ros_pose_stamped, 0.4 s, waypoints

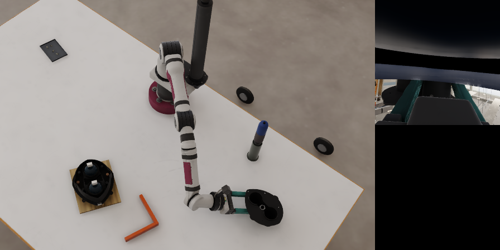R 177 559 20, -69 65 -32, -68 -73 0, 53. Camera 989 764 1655, -47 -31 -83, -63 78 6
pose: {position: {x: 0.1768, y: 0.5594, z: 0.0201}, orientation: {x: -0.757, y: 0.299, z: 0.540, w: 0.214}}
gripper: {position: 0.0527}

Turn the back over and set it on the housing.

pose: {position: {x: 0.1783, y: 0.5578, z: 0.0373}, orientation: {x: -0.757, y: 0.299, z: 0.540, w: 0.214}}
gripper: {position: 0.0424}
